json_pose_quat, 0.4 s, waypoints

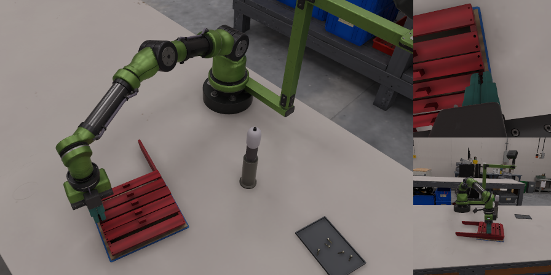R 584 152 63, 2 9 -100, 97 -25 -1, 5. Camera 744 731 910, -45 -51 -73, -75 67 0
{"arm": {"position": [0.584, 0.152, 0.063], "rotation": [0.029, -0.791, -0.611, -0.033], "gripper": 0.005}}

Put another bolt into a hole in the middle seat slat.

{"arm": {"position": [0.585, 0.153, 0.060], "gripper": 0.000}}
